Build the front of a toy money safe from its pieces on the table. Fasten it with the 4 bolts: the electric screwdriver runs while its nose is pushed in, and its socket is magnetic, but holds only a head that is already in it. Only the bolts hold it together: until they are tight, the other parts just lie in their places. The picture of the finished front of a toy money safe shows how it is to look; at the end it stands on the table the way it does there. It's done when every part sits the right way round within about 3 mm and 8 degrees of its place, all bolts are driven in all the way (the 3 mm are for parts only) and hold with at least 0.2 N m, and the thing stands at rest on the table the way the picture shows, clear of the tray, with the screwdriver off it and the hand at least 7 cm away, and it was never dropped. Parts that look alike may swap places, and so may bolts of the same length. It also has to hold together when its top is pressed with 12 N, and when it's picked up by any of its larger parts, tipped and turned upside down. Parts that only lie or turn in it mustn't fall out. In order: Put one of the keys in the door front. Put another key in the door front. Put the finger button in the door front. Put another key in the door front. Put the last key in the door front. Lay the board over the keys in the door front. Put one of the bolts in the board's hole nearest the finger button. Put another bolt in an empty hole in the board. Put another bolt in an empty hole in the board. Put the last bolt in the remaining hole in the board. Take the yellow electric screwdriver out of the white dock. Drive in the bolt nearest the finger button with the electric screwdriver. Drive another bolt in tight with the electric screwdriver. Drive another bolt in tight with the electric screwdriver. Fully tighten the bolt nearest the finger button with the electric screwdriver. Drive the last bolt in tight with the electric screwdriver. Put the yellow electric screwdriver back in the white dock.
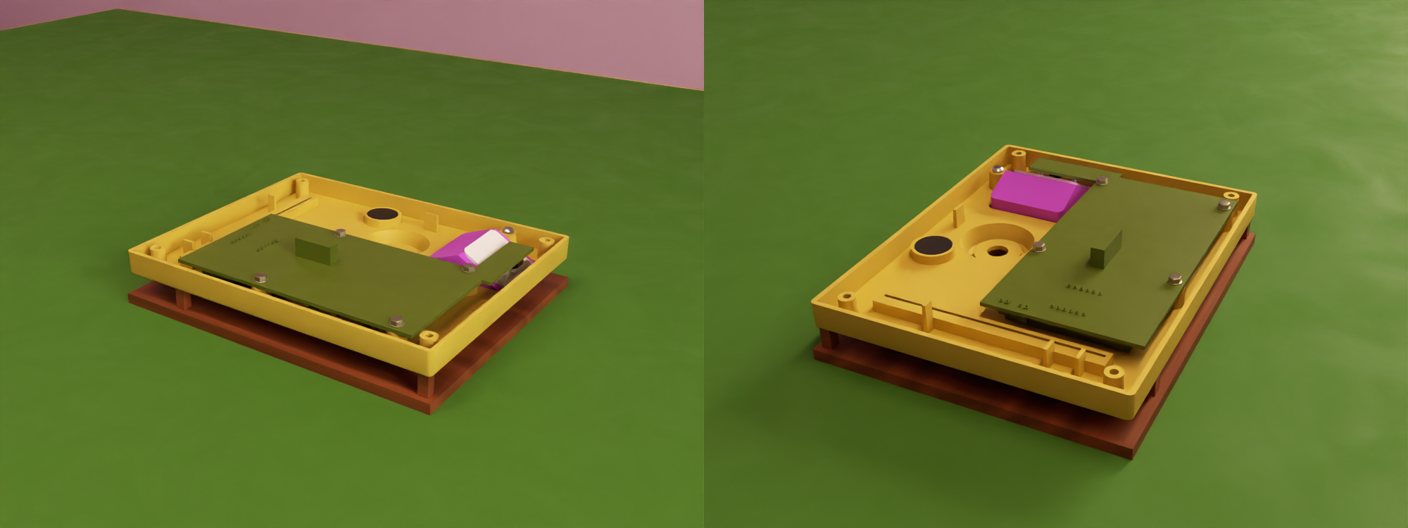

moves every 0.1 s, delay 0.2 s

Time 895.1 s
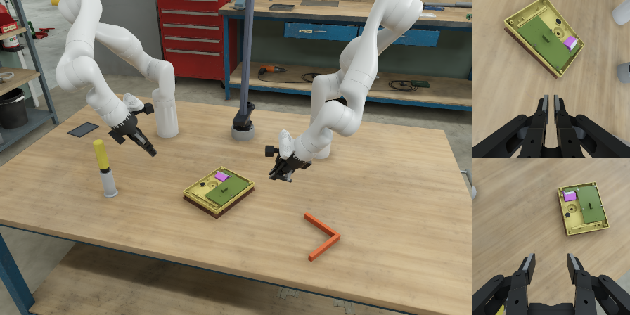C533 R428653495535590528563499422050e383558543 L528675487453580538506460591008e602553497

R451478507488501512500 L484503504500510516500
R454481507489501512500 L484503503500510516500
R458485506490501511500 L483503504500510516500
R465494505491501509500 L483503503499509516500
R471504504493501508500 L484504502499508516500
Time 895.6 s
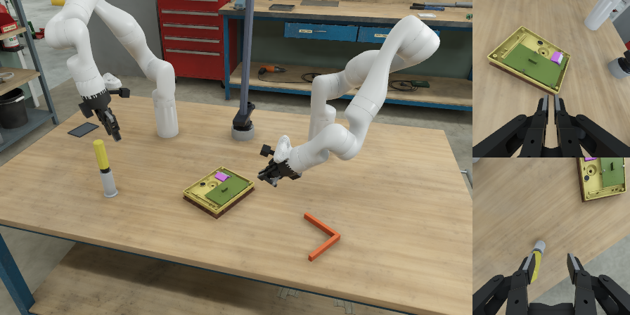C533 R402642499514599507561497421050e385542566 L519677489442565548534466587008e611569485

R481514503495501505500 L484504502499507516500
R488523502497500503500 L485503503498507517500
R493529501 L485503503498507517500
R498530500 L485504502498506516500
R500527500 L485507504498506515500
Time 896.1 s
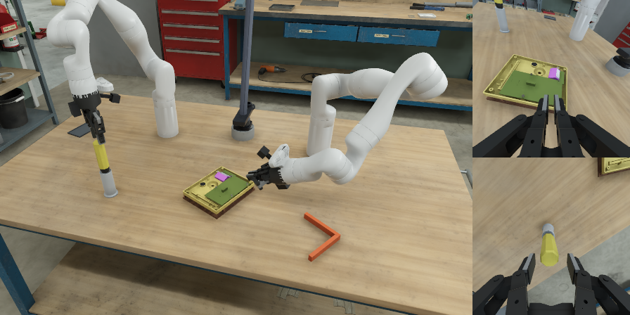C533 R390649501504600498561495421050e387538575 L510678490432548556555482581008e619589474

R501522500 L487512503498504513500
R501515500 L491517502499503510500
R500508500 L494518500499502507500
R500503500 L496518500499501504500
L498517500
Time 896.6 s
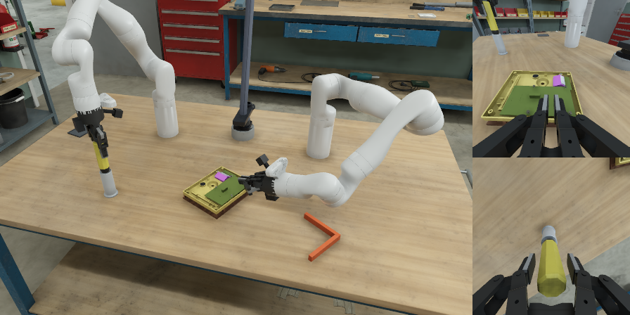C533 R390661501504600498561495421050e384541570 L504684491428533561564499577008e621611468

R500500500 L499513500
L499508500500500500500
hold
hold
hold
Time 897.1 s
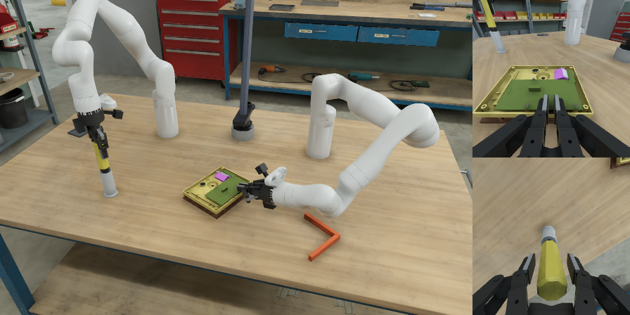C533 R390661500504600497561495421050e384541570 L503691492428531562565501576008e621620466

hold
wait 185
R499500499
R498501499
R498501499500500500460
R499501500500500500460
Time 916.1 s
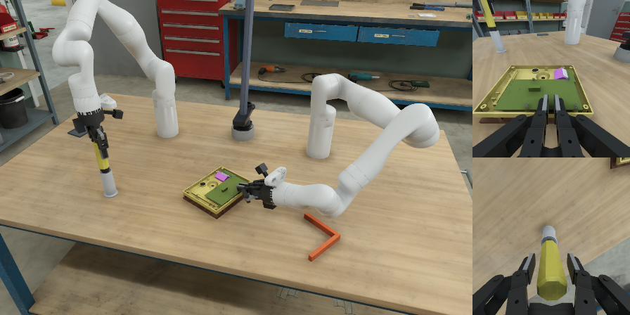C533 R390661500504600497561495421050e384541570 L503691491428531561565501576008e621620466

R500500500499500500460
R501500500499500500490
R501501499500500500490
R501501499500500500490
hold
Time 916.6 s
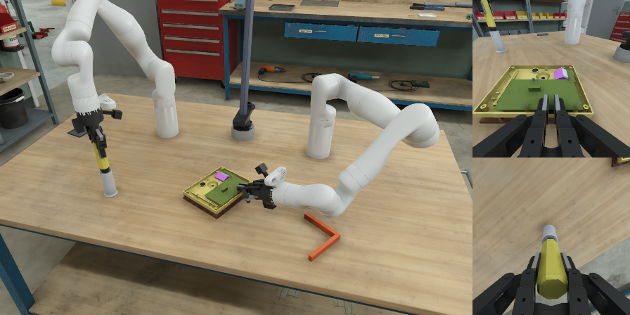C533 R389661500504600497561495421032e384541570 L503691491428531561565501576008e621620466

hold
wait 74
R501500499
R501497499
R501492500
R502485498499500499490
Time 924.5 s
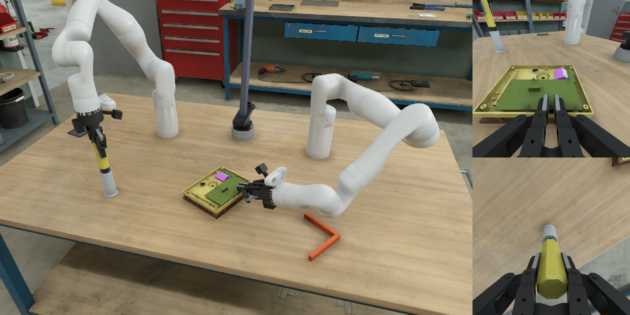C533 R389661500503600497561496421032e384541570 L503691491428531561565501576008e621620466

R501478498499500499490
R500471499499500499490
R499466500
R499463500
R501464501
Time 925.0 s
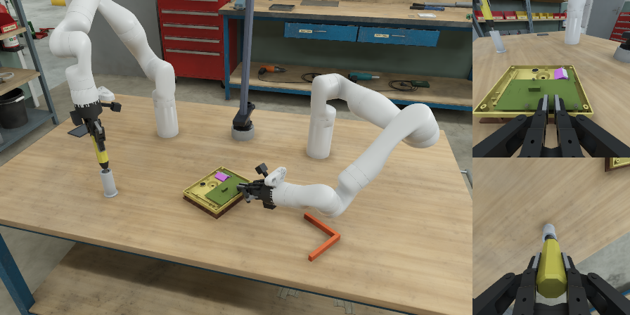C533 R389653500504600498561496421031e386539573 L503691491428531561565501576008e621620466

R505466501
R512471501
R522478501
R529485503
R540493505
